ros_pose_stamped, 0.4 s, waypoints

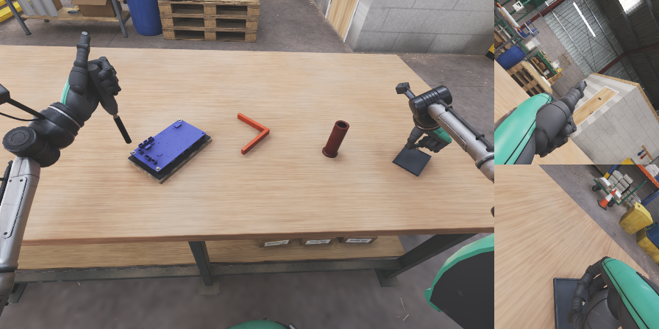R 449 -692 26, 0 0 -100, -9 -100 0, 0, tips 18 40 105, 19 54 107, 6 45 63, -10 43 56, -22 42 51. L 652 63 273, 17 -97 14, -96 -20 -18, 0, tips 67 -95 80, 22 -39 74, 5 -34 69, -11 -32 67, -29 -43 74. Base. Head -18 42. Camera 140 -26 517, 61 -23 -76, -31 -95 4
right_pose: {position: {x: 0.4488, y: -0.6924, z: 0.0255}, orientation: {x: -0.999, y: 0.046, z: 0.000, w: 0.002}}
right_gripper: {position: 0.0000}
right_thumb: {thumb_x: 0.0177, thumb_y: 0.0401, thumb_z: 0.1054}
right_index: {index_x: 0.0191, index_y: 0.0542, index_z: 0.1069}
right_middle: {middle_x: 0.0063, middle_y: 0.0448, middle_z: 0.0628}
right_ring: {ring_x: -0.0105, ring_y: 0.0433, ring_z: 0.0556}
right_little: {little_x: -0.0220, little_y: 0.0421, little_z: 0.0513}
left_pose: {position: {x: 0.6524, y: 0.0631, z: 0.2729}, orientation: {x: 0.463, y: -0.464, z: 0.620, w: 0.431}}
left_gripper: {position: 0.0000}
left_thumb: {thumb_x: 0.0668, thumb_y: -0.0945, thumb_z: 0.0798}
left_index: {index_x: 0.0215, index_y: -0.0389, index_z: 0.0738}
left_middle: {middle_x: 0.0046, middle_y: -0.0336, middle_z: 0.0689}
left_ring: {ring_x: -0.0109, ring_y: -0.0320, ring_z: 0.0675}
left_little: {little_x: -0.0287, little_y: -0.0428, little_z: 0.0736}
base: {forward: 0.0000, left: 0.0000, turn_left: 0.000}
head: {pan: -0.316, tilt: 0.732}

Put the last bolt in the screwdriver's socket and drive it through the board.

right_pose: {position: {x: 0.4518, y: -0.6775, z: 0.0535}, orientation: {x: -0.999, y: 0.048, z: -0.001, w: -0.001}}
right_thumb: {thumb_x: 0.0182, thumb_y: 0.0520, thumb_z: 0.0984}
right_index: {index_x: 0.0219, index_y: 0.0412, index_z: 0.0979}
right_middle: {middle_x: 0.0063, middle_y: 0.0449, middle_z: 0.0634}
right_ring: {ring_x: -0.0107, ring_y: 0.0437, ring_z: 0.0553}
right_little: {little_x: -0.0215, little_y: 0.0416, little_z: 0.0519}
left_pose: {position: {x: 0.6517, y: 0.0631, z: 0.2735}, orientation: {x: 0.467, y: -0.463, z: 0.617, w: 0.432}}
left_gripper: {position: 0.0002}
left_thumb: {thumb_x: 0.0648, thumb_y: -0.0952, thumb_z: 0.0799}
left_index: {index_x: 0.0216, index_y: -0.0388, index_z: 0.0705}
left_middle: {middle_x: 0.0047, middle_y: -0.0352, middle_z: 0.0645}
left_ring: {ring_x: -0.0111, ring_y: -0.0346, ring_z: 0.0639}
left_little: {little_x: -0.0287, little_y: -0.0427, little_z: 0.0723}
base: {forward: 0.0004, left: 0.0001, turn_left: 0.000}
